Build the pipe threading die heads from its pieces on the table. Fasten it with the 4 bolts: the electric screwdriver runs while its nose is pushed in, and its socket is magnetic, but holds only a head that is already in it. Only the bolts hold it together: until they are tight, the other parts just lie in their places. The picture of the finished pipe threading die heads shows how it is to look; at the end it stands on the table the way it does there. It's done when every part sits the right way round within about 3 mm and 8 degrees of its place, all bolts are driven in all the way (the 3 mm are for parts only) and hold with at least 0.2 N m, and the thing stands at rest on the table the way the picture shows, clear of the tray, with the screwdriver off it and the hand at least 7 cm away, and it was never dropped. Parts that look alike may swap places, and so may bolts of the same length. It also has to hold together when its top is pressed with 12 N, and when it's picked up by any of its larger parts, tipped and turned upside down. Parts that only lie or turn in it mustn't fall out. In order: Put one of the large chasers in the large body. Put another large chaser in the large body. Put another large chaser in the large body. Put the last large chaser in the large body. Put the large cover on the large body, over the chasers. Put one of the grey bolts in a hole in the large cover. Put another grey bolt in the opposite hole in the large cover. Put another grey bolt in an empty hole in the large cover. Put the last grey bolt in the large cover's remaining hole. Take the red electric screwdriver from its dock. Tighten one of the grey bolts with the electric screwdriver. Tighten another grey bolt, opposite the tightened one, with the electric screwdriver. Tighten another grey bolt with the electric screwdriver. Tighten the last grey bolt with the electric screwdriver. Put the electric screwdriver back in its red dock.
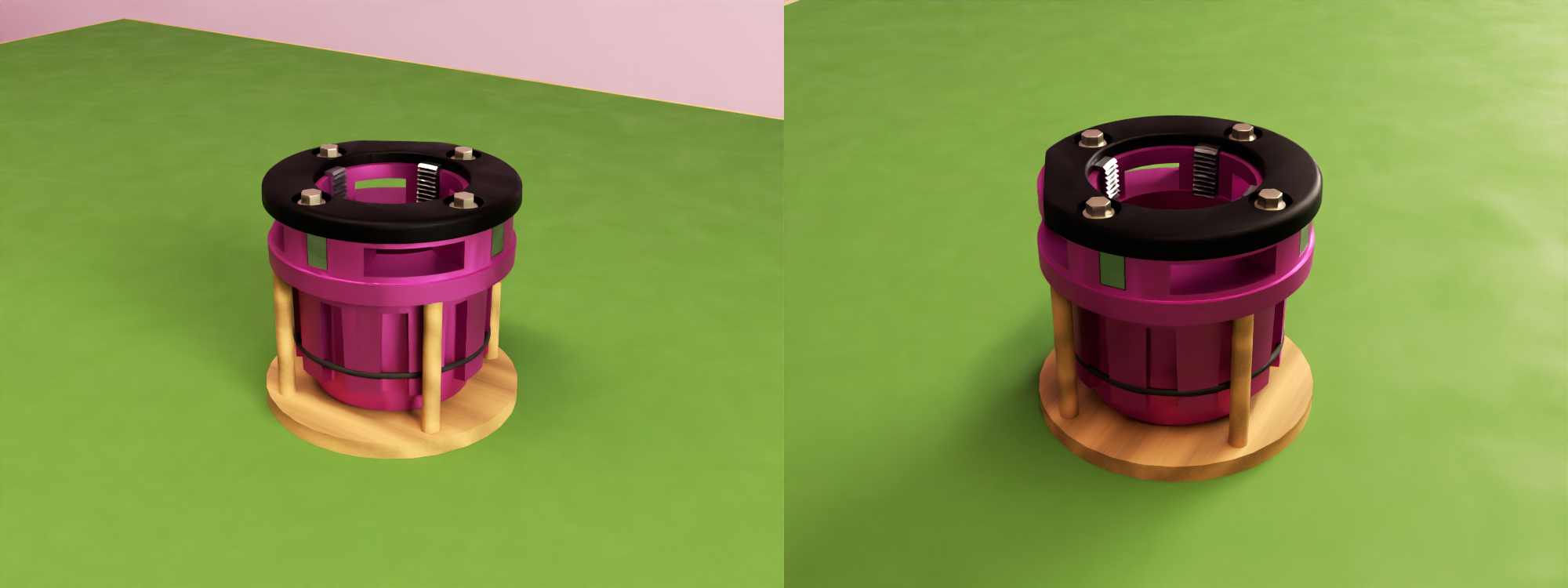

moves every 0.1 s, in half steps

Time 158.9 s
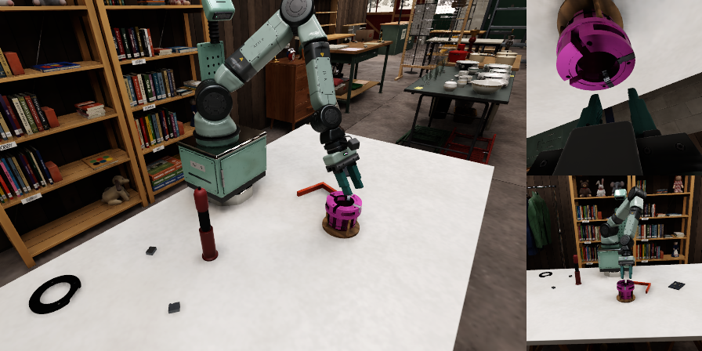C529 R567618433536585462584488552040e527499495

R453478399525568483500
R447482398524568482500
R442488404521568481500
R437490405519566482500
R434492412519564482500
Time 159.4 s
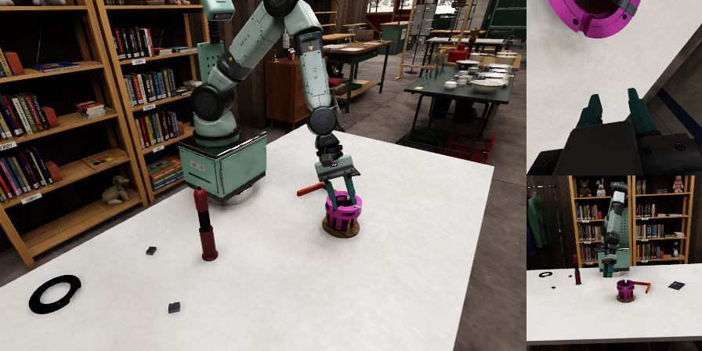C529 R554614410527588461595470498040e516492466

R430494417518564483500
R424496421517564482500
R421498425517562482500
R414500428515564483500
R414502435515562483500
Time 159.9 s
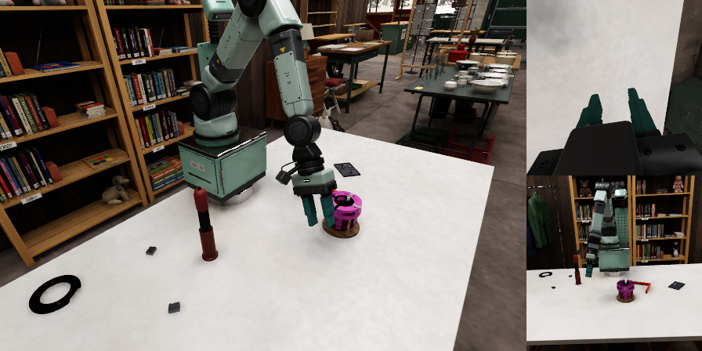C529 R533613387519591462568460439040e502490447

R409504438515562483500
R407504439512562482500
R406506445512562482500
R405508450512562482500
R404510456512562482500
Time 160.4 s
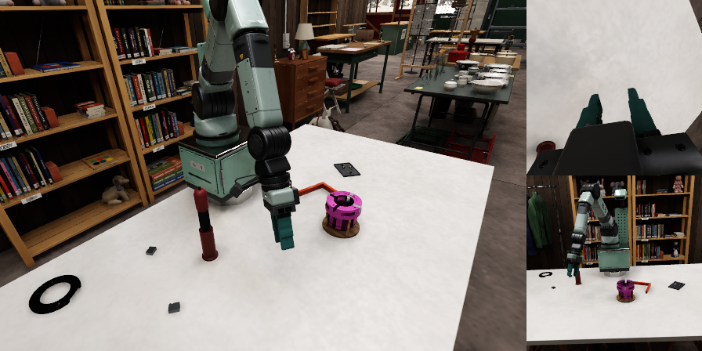C529 R509614373513592464518462409040e485491433

R401514460512564482500
R398516465509564482500
R392518468509564482500
R394518474509564482500
R397522482511564481500
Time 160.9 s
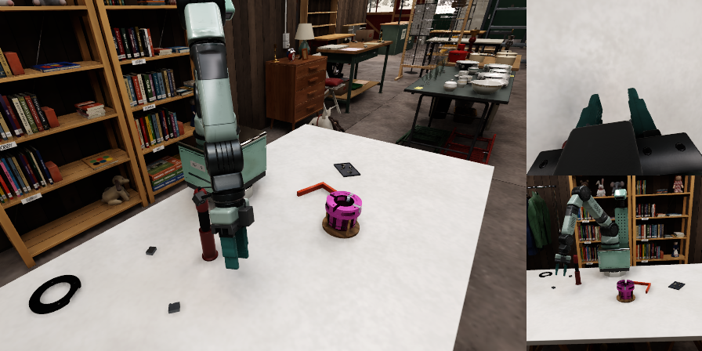C529 R483618364509594467460473413040e468493425

R396526487509566482500
R395532493508566480500
R398538498508566480500
R403546502507564481500
R415554506506556484500
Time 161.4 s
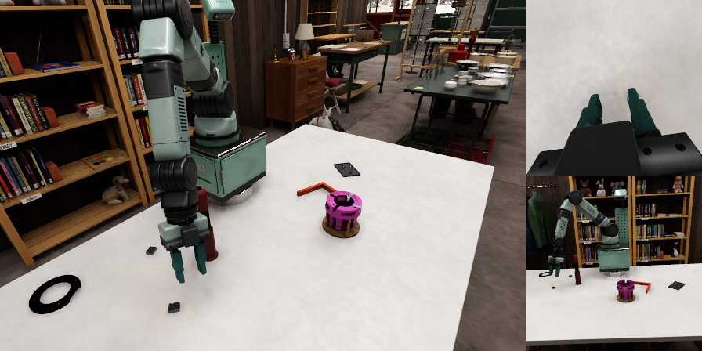C529 R457627363507595470415490449040e449499419

R425560509506548487500
R448558508505536489500
R466556506503526493500
R482546502501514494500
R489538502501506497500
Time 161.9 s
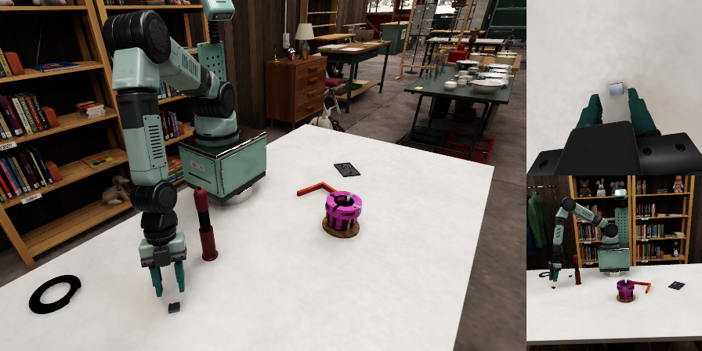C529 R444642364507596471403500476040e437510413

R496524501
R500512500
R500504500
hold
R500500500500502500500
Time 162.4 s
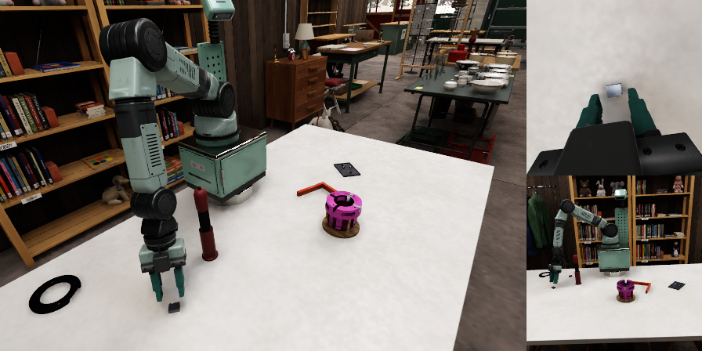C529 R443645365507596471403500477040e436513412

hold
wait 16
R500500500500500500496
R500506500
R500514500
R500528500500500500507
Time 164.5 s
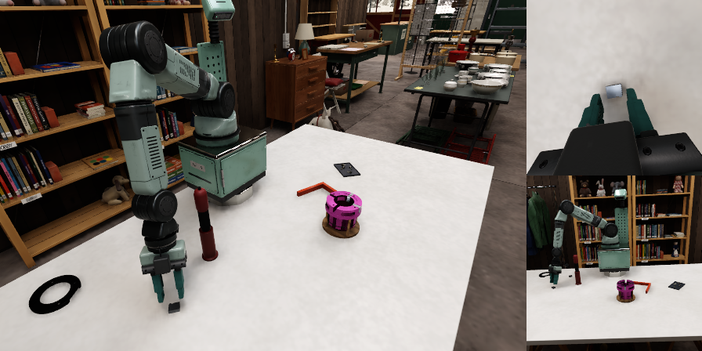C529 R443647364506596471403500478036e436514411

R502534499
R503532501500502500500
R500524500
R500516500
R500510500
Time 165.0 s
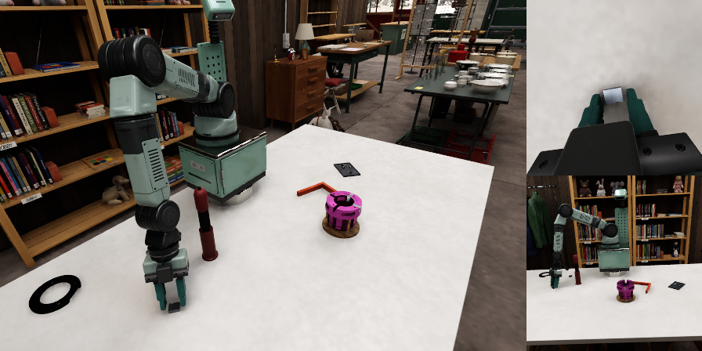C529 R444653364506596471402500479036e435520408

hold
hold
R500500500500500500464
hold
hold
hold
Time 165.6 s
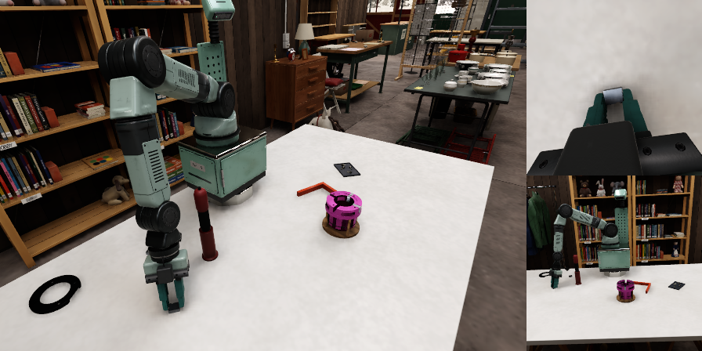C529 R444654364506596471402500479026e435521408

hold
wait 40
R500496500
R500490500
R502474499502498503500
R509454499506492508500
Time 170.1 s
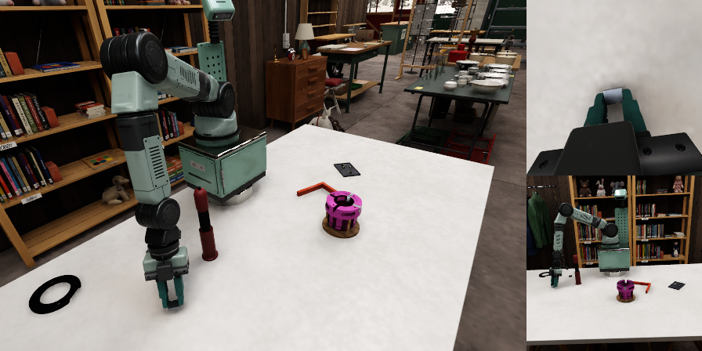C529 R444650364505596472403499477025e436519409

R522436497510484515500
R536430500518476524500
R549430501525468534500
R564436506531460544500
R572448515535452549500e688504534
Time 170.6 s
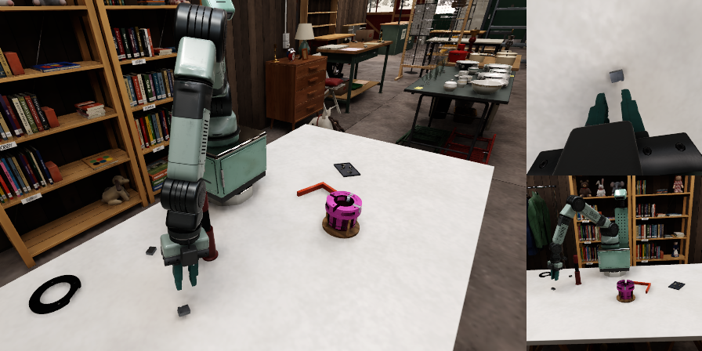C529 R455634365485598490415482451015e471507413

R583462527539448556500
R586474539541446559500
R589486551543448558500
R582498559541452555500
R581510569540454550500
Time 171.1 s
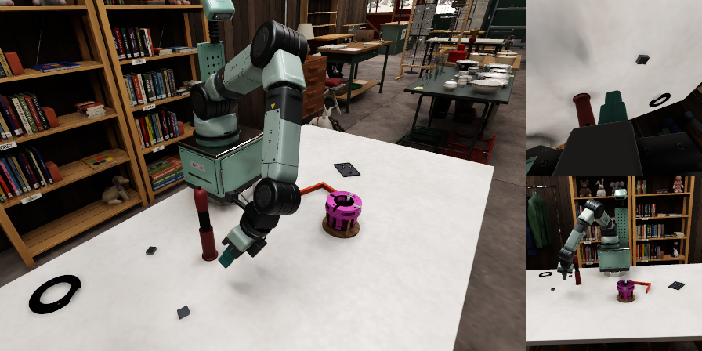C529 R477629377441581506458476413000e510517424

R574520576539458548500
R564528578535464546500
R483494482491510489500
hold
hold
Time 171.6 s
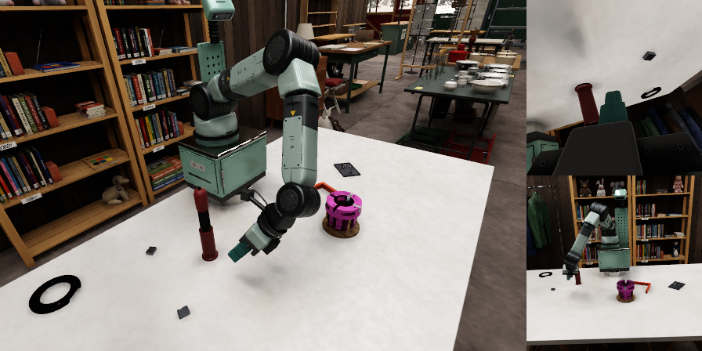C529 R481630381435576507466479408000e517522427

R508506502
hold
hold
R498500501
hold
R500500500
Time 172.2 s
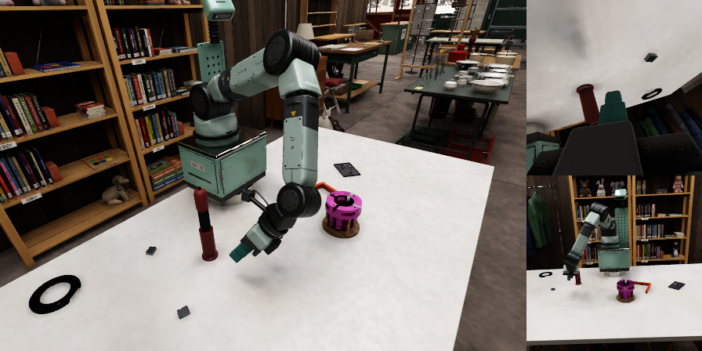C529 R481630380435576507465479409000e517522427

hold
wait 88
R500500500500500500540
R496498498498504497500
R492496496496508493500
R480494487489516483500
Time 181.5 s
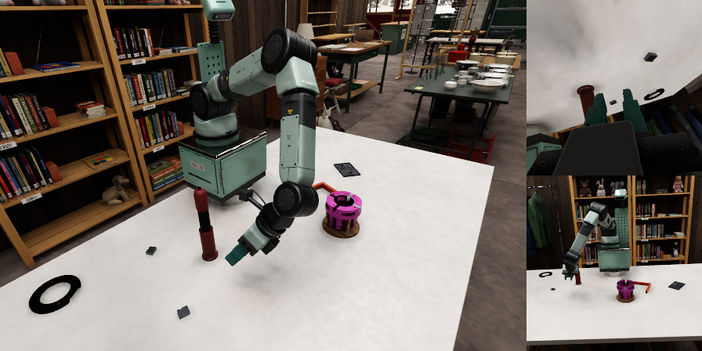C529 R480630380438578508461478410034e516521427

R467494479484522472500
R447496468477528458500
R435502459471530445500
R423508453468530437500
R426514453468528437500e325454460
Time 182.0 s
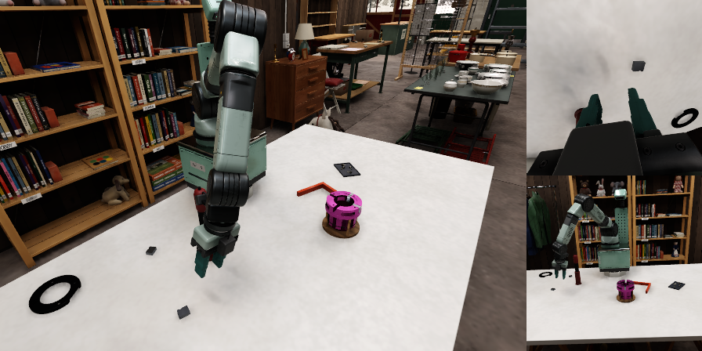C529 R465630370477597498432483429040e489507419

R435522457470524443500e331480466
R440532460471522449500
R447540468475518459500e324520477
R456546474480516466500
R472546483486510476500
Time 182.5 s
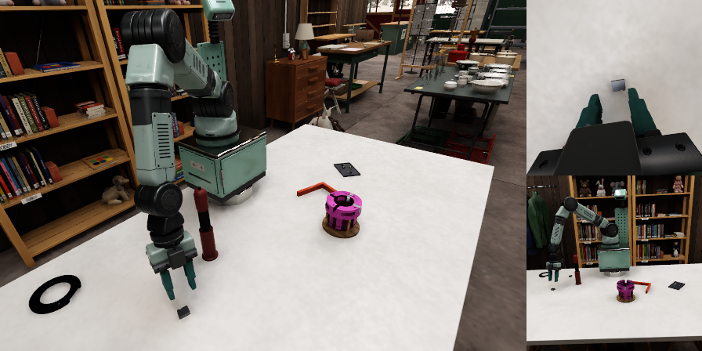C529 R451639362512597478417497444040e447509412

R486538490492506484500
R494530494
R499518498498500497500
R502510499
hold
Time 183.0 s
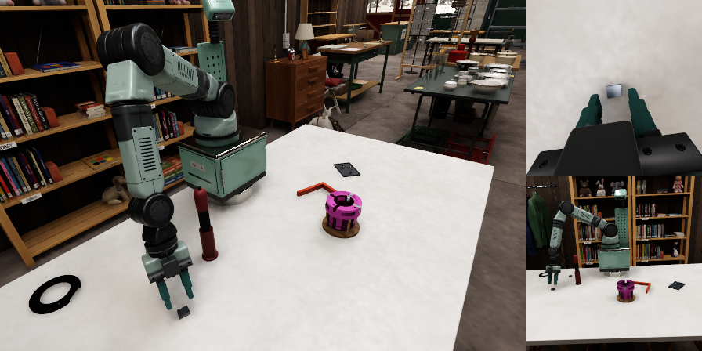C529 R449645361516595475416500445040e434515411

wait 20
R500500500500500500496
R500506500
R500514500
R500524500
R500532500500502500500
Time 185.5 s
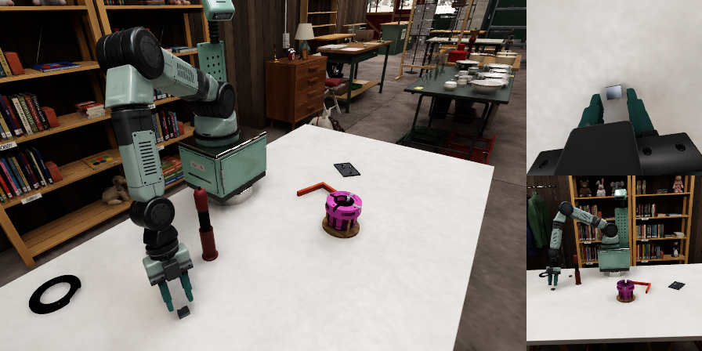C529 R449648361516595475416500445036e433518410

R500534500
R500526500
R501516502
R500510500
R500506500
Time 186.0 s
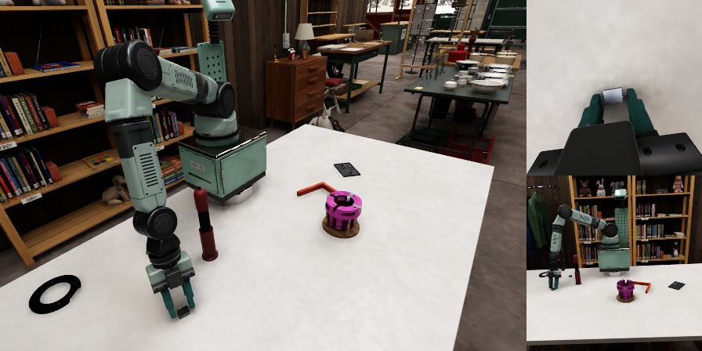C529 R450654361516595475416500446036e432523408

hold
R500500500500500500464
hold
hold
hold
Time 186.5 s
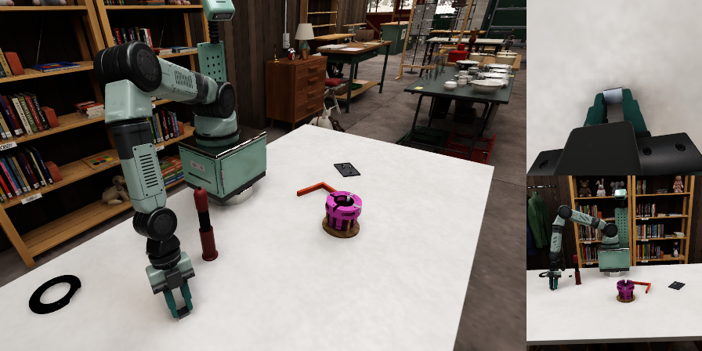C529 R449654361516595475416500446025e432523408

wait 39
R500498500
R500492500
R500482500
R504460502501500502500
R505436504502498503500
R508412509502496506500
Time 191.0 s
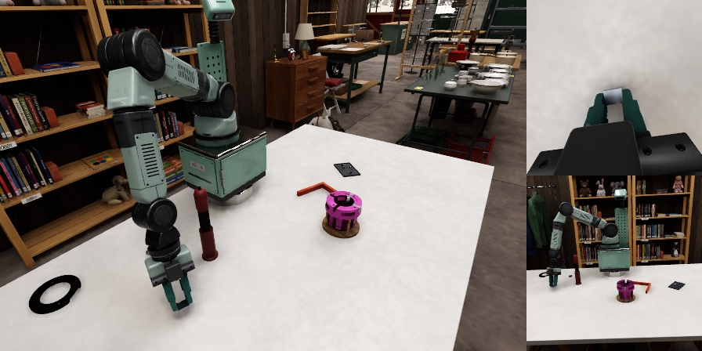C529 R450646361515596475416499446025e435516410

R511402517504494509500
R517396525506492513500
R523396531510488515500
R530398538512484521500
R534410544515482526500
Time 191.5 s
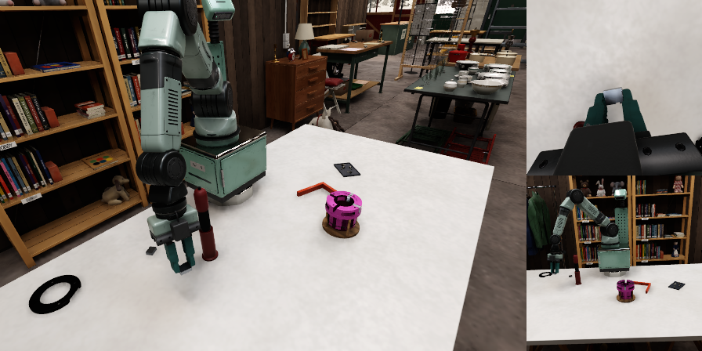C529 R455620368506598482421493438025e457495423

R541414552518478534500
R546424558524474539500
R555436565526468547500
R560450566530464552500
R567470568531460558500e626520549
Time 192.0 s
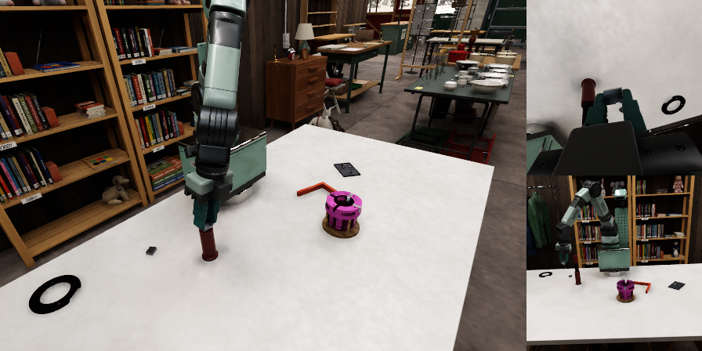C529 R468602383474597499444484419025e486486440

R570488566534458562500
R573514560534460562500
R574534550530464559500
R568558541525468553500
R560572532521472546500
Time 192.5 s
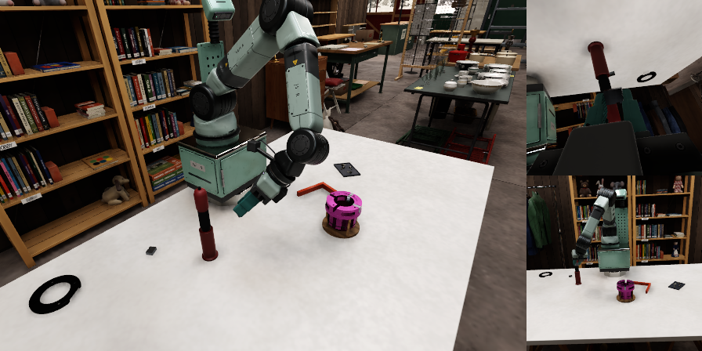C529 R486607397429570505482489402025e518504445

R549584523518478538500
R543592517514482532500
R534598511509486525500
R526598507506488520500
R517592503504492514500
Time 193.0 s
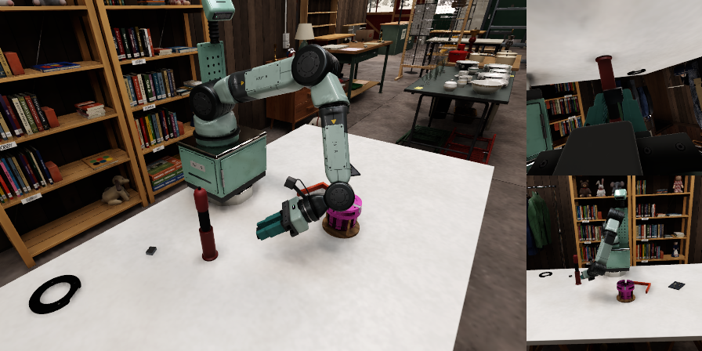C529 R496630401412547500499498400025e536534444

R511584502503496508500
R506566501502498503500
R504556502
R503544501
R500532500
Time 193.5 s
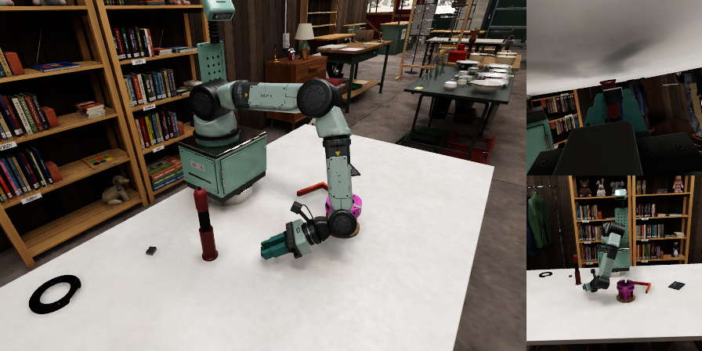C529 R498647402410543499501500400025e538552442

R500518500
R501510502
hold
R500502500
hold
hold
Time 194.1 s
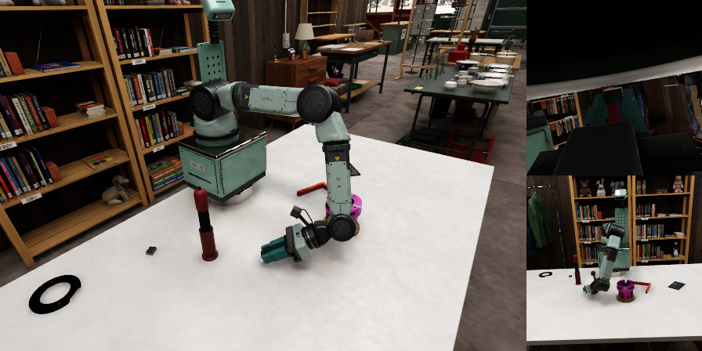C529 R498650402410544499501500400025e538554441

hold
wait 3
R500504500
R500506500
R500508500
R502508499
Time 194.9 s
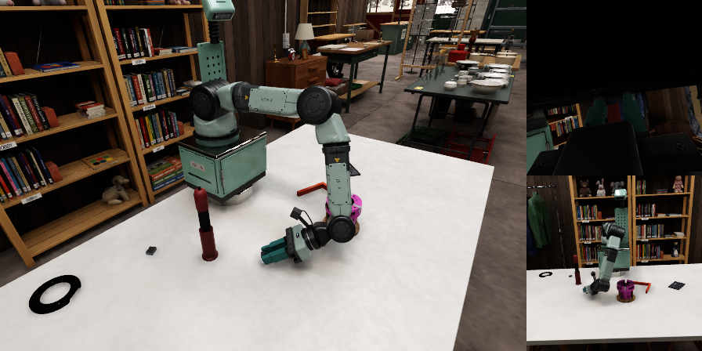C529 R498651402410544499501500400025e538555441

R500510500
R500500500
hold
hold
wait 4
R500500500501500502514
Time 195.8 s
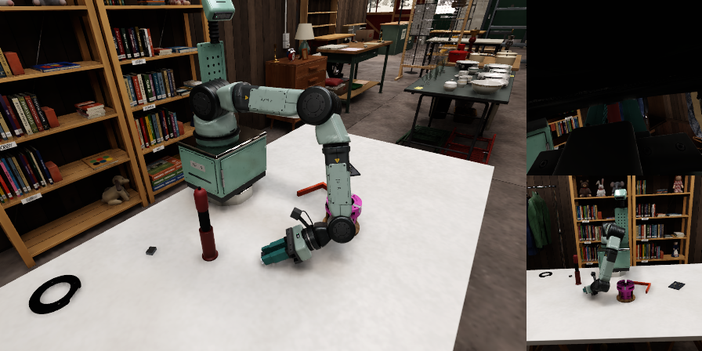C529 R498651402410544499501500400025e538555441

R500500500501500502510
hold
hold
hold
hold
R500500500499500498500
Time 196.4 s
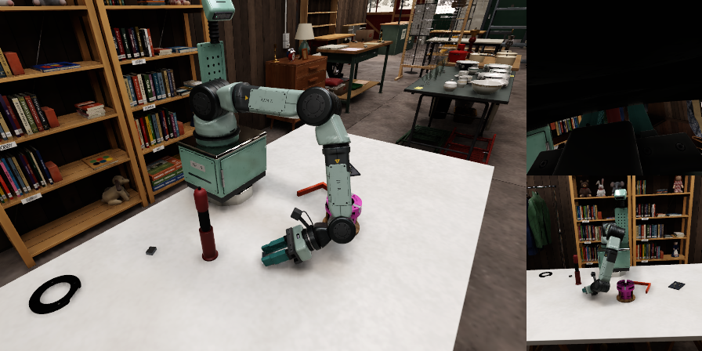C529 R498651402410543499501500400035e538556441

R498500501499500491500
R498500501501500483500
R497500499501500466500
R494500499501500454500
R493498497500500445500
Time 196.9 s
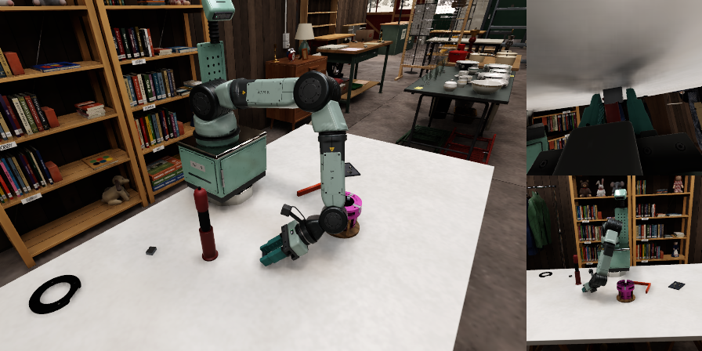C529 R497651402421561499501500400035e535543439

R494500499501500444500
R497500499502500456500
R497498499501500468500
R500500500501500483500
hold
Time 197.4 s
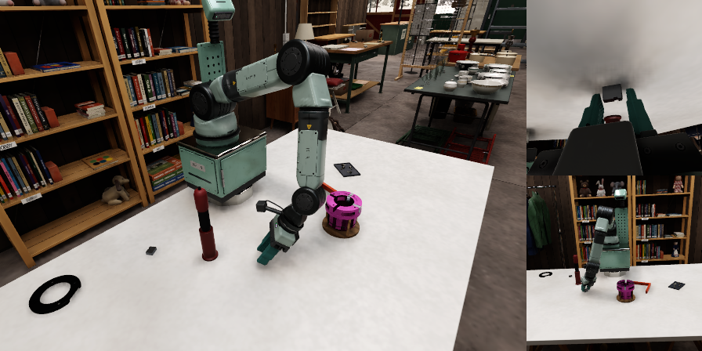C529 R496651401446584499502500400035e525526433

R500500500
hold
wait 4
R500500500500500500465
hold
hold
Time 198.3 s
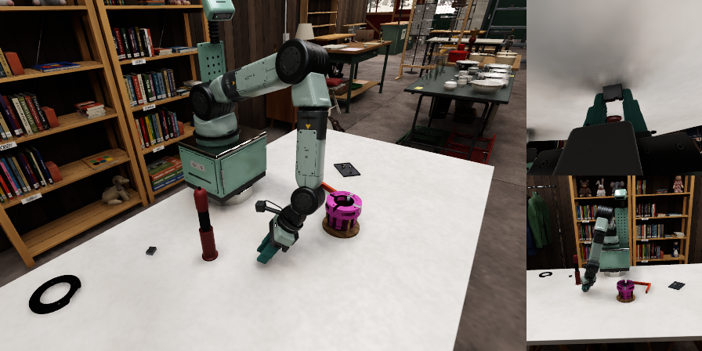C529 R496651401446584499501500400026e525526433

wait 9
R500498500
R500492500
R501480502
R505460504500498500500
R513442508500494500500
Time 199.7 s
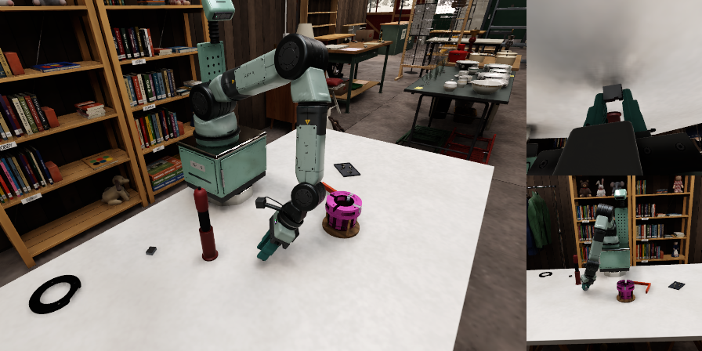C529 R497647402447585499502500400026e524522434

R527426516500490500500
R538420525501486502500
R552420535500480500500
R559432542500476500500
R569440550500472500500
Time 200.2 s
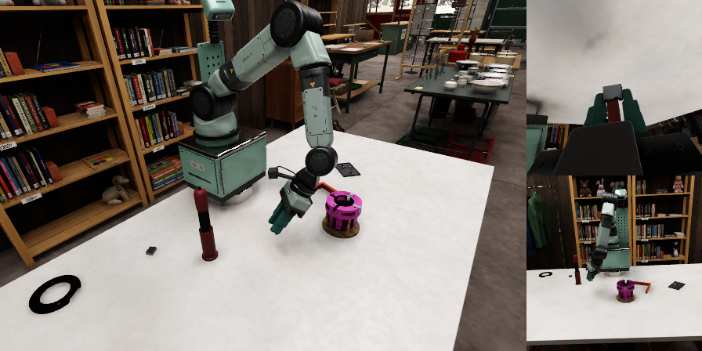C529 R507628409448585491516499401026e522506448

R574450554501470502500
R578460556500468500500
R580468560500468500500
R582474563500466500500
R582482563500466500500
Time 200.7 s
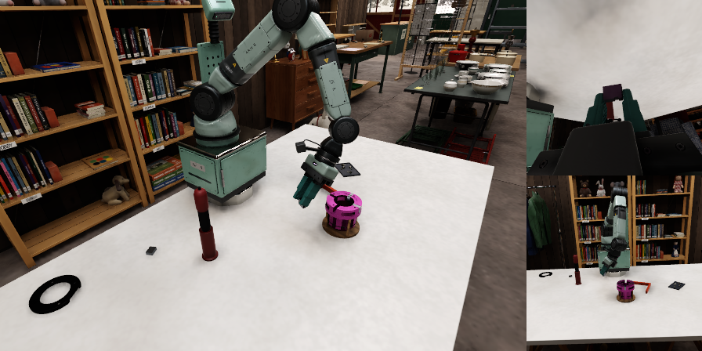C529 R527618423452585477543500410026e523499465

R582490566500466500500
R579496565500468500500
R572504558500470500500
R564510553502472499500
R550520543502478499500
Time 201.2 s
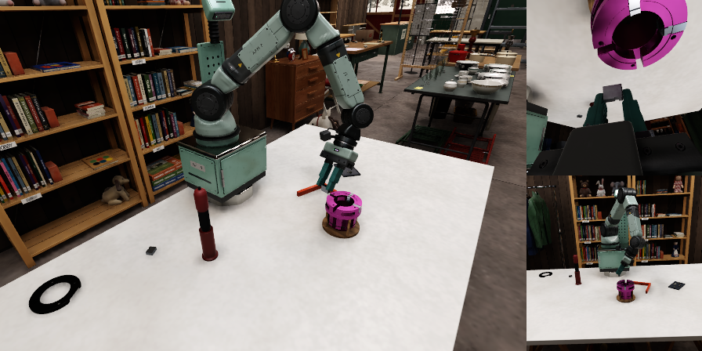C529 R547617439460585464567500426026e528500476

R537524531500484500500
R521524517500492500500
R512520511500496500500
R504514502
R503508501
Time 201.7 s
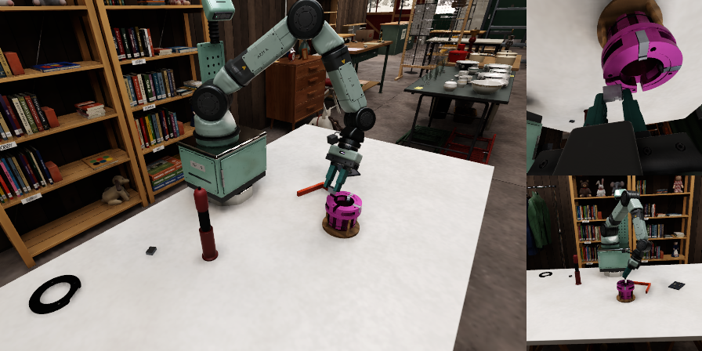C529 R552623444463585461572500431026e532505479

hold
hold
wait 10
R500502500500498500500
R501506502
R501508502
